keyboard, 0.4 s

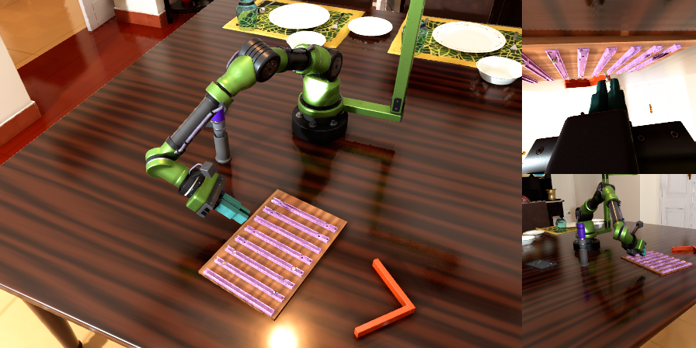R -77 751 680, 78 59 -21, 26 0 97, 5. Camera 819, -3 68 74, 100 4 0

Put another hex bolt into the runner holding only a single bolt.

> f19 s24 k6 e17 l13 x1
